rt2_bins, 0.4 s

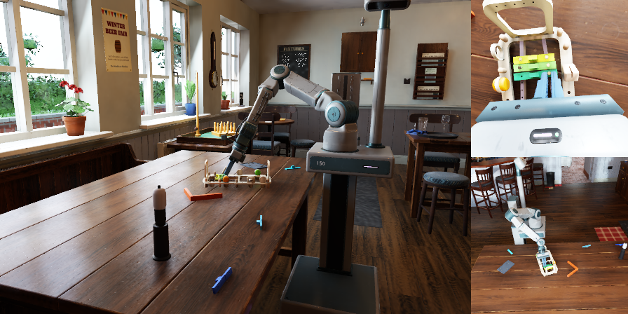R 173 -497 48, 13 -43 -90, -96 -29 0, 6. Base. Camera 1695 92 444, -92 -33 -19, -34 94 0

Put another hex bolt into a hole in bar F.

0 128 128 126 128 128 128 206 128 128 128
